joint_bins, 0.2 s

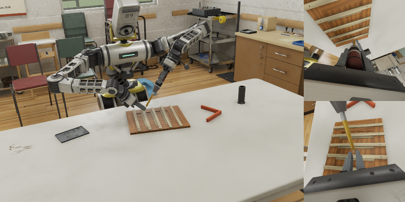R joints 76 49 -86 112 -75 48 -38, 402 -38 89, 0 72 -70, 100 0 0, 11. L joints 125 45 -117 111 -46 53 100, 403 69 216, 0 -57 -82, 77 -53 37, 36. Torso joints 310. Base. Camera 1744 -519 734, -85 34 -39, 39 92 -5

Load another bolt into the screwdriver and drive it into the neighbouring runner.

133 139 130 131 136 138 139 25 130 127 131 123 130 136 123 0 128 128 128 128
